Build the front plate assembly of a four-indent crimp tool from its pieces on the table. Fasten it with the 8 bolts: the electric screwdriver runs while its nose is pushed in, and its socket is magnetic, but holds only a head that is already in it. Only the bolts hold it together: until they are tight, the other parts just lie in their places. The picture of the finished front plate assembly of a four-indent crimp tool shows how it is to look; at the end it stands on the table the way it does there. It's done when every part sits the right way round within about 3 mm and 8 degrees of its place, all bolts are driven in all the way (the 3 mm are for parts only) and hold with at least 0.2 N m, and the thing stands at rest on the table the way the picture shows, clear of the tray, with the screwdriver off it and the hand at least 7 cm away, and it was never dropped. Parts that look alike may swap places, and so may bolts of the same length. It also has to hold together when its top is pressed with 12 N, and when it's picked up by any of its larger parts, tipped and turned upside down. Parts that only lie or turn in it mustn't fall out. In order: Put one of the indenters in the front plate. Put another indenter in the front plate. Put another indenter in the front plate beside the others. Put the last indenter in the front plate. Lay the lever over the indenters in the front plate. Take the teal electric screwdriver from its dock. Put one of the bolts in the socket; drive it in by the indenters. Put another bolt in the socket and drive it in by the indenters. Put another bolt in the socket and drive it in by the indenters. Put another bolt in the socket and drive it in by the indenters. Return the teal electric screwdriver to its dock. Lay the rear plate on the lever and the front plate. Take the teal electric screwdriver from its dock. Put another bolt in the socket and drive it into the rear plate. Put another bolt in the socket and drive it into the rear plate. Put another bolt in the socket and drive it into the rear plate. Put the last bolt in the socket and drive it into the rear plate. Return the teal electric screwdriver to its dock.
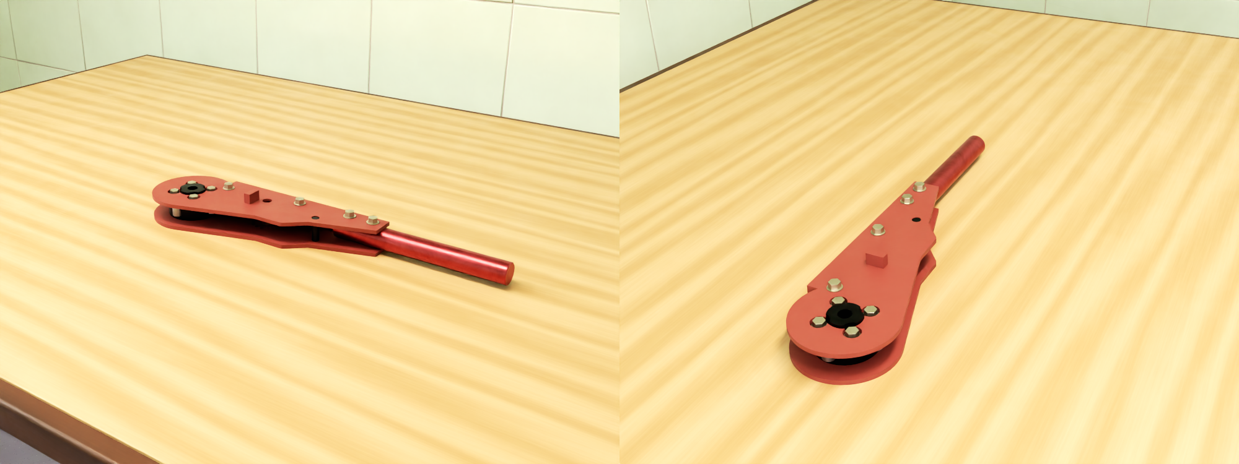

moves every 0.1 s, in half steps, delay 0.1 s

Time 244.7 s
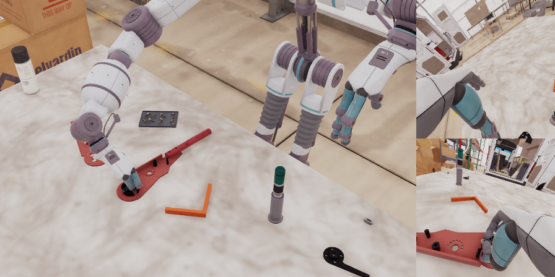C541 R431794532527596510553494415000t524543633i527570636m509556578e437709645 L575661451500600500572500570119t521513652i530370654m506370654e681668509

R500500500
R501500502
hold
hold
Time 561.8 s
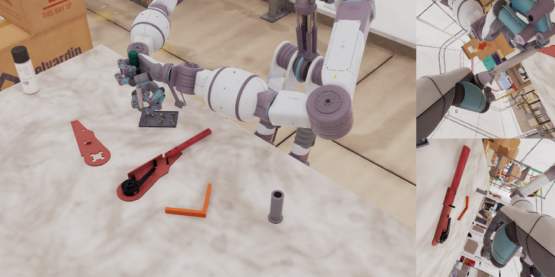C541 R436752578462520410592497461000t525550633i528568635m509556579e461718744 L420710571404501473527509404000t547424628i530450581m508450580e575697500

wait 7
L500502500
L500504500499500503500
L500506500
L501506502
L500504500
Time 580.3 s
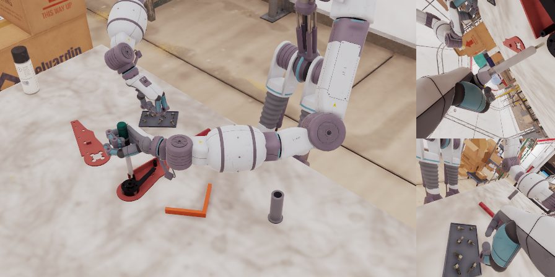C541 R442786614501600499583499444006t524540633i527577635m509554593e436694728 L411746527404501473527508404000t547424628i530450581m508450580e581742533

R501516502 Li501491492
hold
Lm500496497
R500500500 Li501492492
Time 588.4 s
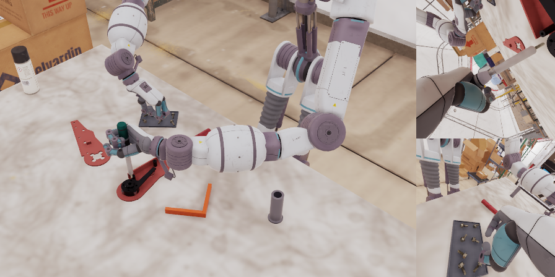C541 R442789615501600500582499443006t524540633i527577635m509554593e436694728 L411746527404501473527508404000t547424628i529450581m508450580e581742533

hold
hold
Li501492492
hold
Li502492493
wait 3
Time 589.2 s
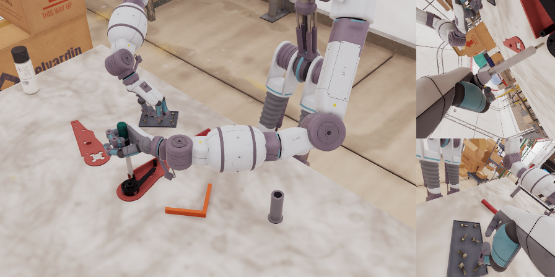C541 R442789615501600500582499443006t524540633i527577635m509554593e436694728 L411746527404501473527508404000t547424628i530450581m508450580e581742533

hold
hold
hold
Li501492492
hold
hold
hold
hold
hold
Lm500497497
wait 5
Lm500496497
hold
hold
hold
hold
L500500500
L497504499
L496508500
L496510500
L498510501
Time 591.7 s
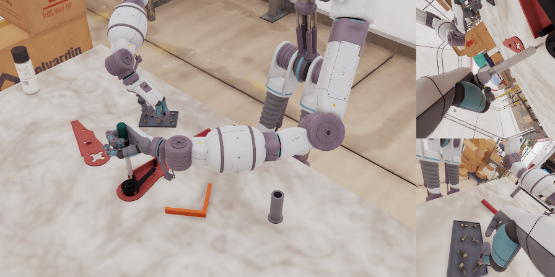C541 R442789615501600500582499443006t524540633i527577635m509554593e436694728 L411747527404501473527508404000t547424628i530450581m508450580e580742534

L500510500
hold
L500504500
Lm500496498
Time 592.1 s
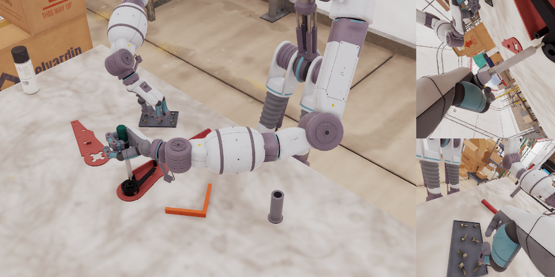C541 R442789615501600500582499443006t524540633i527577635m509554593e436694728 L411749527404501473527508404000t547424628i530450581m508450580e580743535

L500502500
L500500500
hold
hold
L501500502
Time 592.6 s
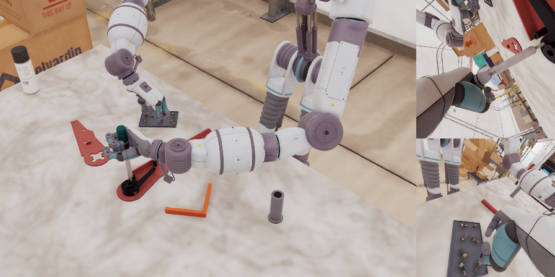C541 R442789615501600500582499443006t524540633i527577635m509554593e436694728 L410749527404501473527508404000t547424628i530450581m507450580e580743535

Lm500496497
hold
L500500500
hold
L500502500
hold
L500502500
L499504498
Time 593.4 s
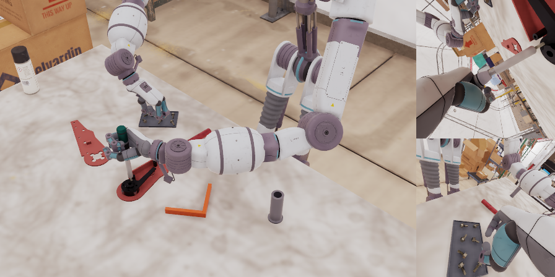C541 R442789615501600500582499443006t524540633i527577635m509554593e436694728 L410749527404501473527508404000t547424628i530450581m507450580e580743535

hold
L500498500
hold
hold
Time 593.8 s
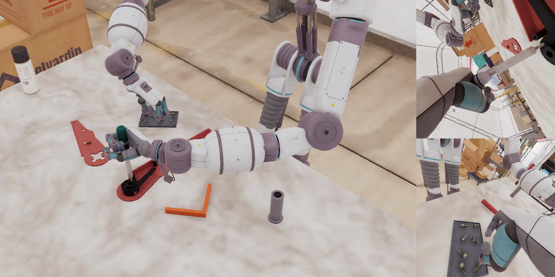C541 R442789615501600500582499443006t524540633i527577635m509554593e436694728 L410750527404501473527508404000t547424628i530450581m507450580e580743535

hold
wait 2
L500500500m501497497
hold
hold
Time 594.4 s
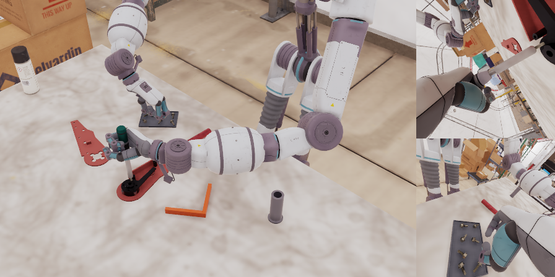C541 R442789615501600500582499443006t524540633i527577635m509554593e436694728 L410749527404501473527508404000t547424628i530450581m508450580e580743535

hold
hold
hold
Lm500496497
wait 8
Lm499496497
hold
hold
hold
hold
Li502492493
Lm501496497
hold
hold
hold
hold
hold
hold
hold
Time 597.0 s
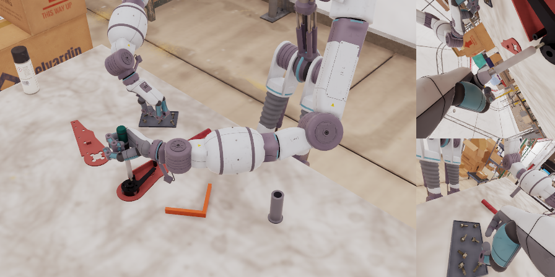C541 R442789615501600500582499443006t524540633i527577635m509554593e436694728 L410750527404501473527508404000t547424628i530450581m507450580e580743535

Li501492493
hold
hold
hold
hold
hold
Lm499496497
hold
Li501492492
hold
hold
hold
Lm501496497
hold
hold
hold
hold
hold
Li501492493
hold
hold
hold
hold
Lm500496498
hold
hold
Lm500496497
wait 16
Lm500496496
hold
Li501492492
hold
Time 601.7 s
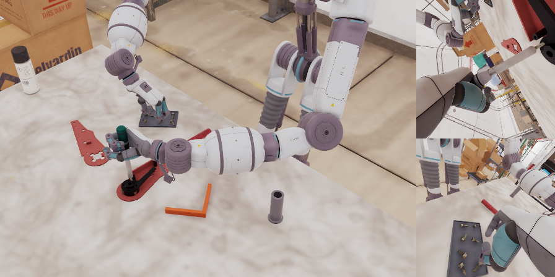C541 R442789615501600500582499443006t524540633i527577635m509554593e436694728 L410750527404501473527508404000t547424628i530450581m508450580e580743535

hold
hold
Lm500496497
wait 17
Li502492493
hold
hold
hold
hold
Lm500496498
Li501492493
hold
L500498500
L500496500
hold
L500496500
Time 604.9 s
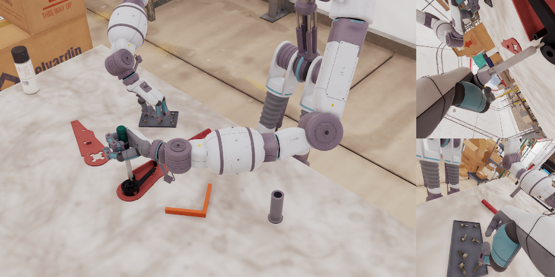C541 R442789615501600500582499443006t524540633i527577635m509554593e436694728 L410749527404501473527508404000t547424628i530450581m507450580e580743535

hold
Lm501496497
hold
L500500500
Lm500496497
L500502500
hold
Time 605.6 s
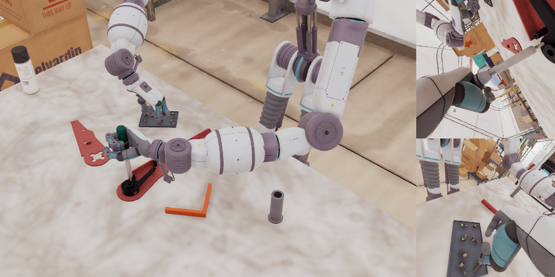C541 R442789615501600500582499443006t524540633i527577635m509554593e436694728 L410749527404501473527508404000t547424628i530450581m508450580e580743535

hold
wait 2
L500500500i500492492
hold
Lm499496497
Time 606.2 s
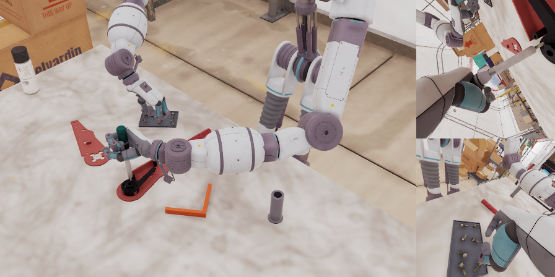C541 R442789615501600500582499443006t524540633i527577635m509554593e436694728 L410749527404501473527508404000t547424628i529450581m508450580e580743535

L500500500
L500502500
hold
L501504502i502492493
hold
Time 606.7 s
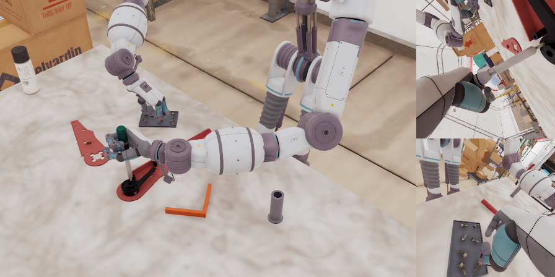C541 R442789615501600500582499443006t524540633i527577635m509554593e436694728 L410750527404501473527508404000t547424628i529450581m507450580e580743536

L498504501m501497496
hold
L500506500
L503506501
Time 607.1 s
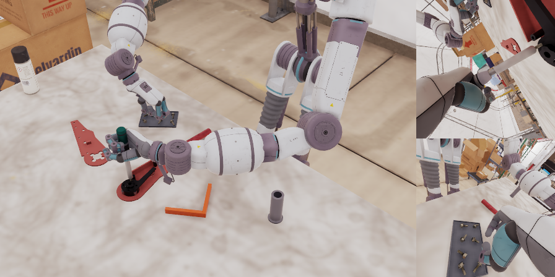C541 R442789615501600500582499443006t524540633i527577635m509554593e436694728 L410751527404501473527508404000t547424628i530450581m508450580e580744536

L503508501m500496497
L500506500
L500504500
L500504500
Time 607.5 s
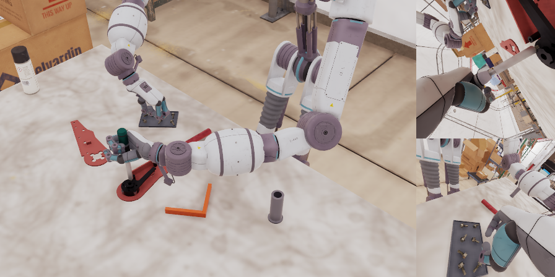C541 R442789615501600500582499443006t524540633i527577635m509554593e436694728 L410752527404500473527508404000t547424628i530450581m508450580e579744537

hold
L500502500
L500504500i501491492
Li501492493
L500500500
